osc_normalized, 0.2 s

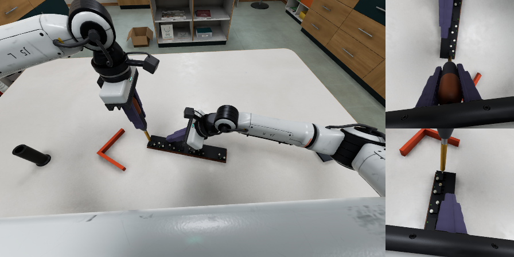R 432 70 32, 19 69 -69, 97 -26 1, 0. L 426 148 168, 1 0 -100, -100 0 -1, 32. Base. Camera 140 -4 531, 56 -3 -83, -5 -100 0

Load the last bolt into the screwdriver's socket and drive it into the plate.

[0.000, 0.000, 0.000, 0.000, 0.000, 0.000, 1.00, -0.001, 0.000, -0.028, 0.000, 0.000, 0.000, 0.65, 0.000, 0.000, 0.000]
